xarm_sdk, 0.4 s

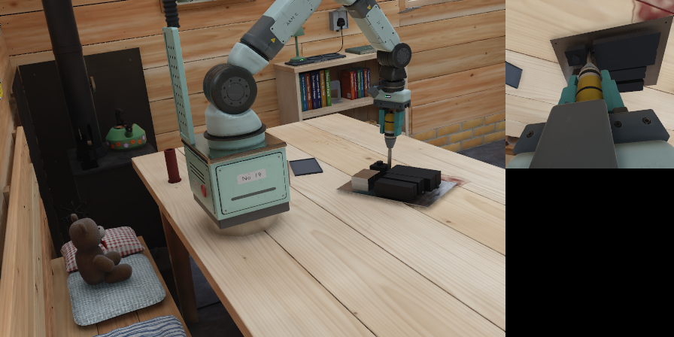R 492 -7 163, -4 6 -100, 44 -90 -7, 35. Camera -417 -1296 622, 32 89 -33, 92 -37 -11
arm.set_servo_cartesian([491.6, -7.0, 162.9, -176.0, 0.9, 26.1])
arm.set_gripper_position(321)

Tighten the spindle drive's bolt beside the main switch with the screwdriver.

arm.set_servo_cartesian([491.4, -7.3, 157.5, -176.1, 0.8, 26.1])
arm.set_gripper_position(0)
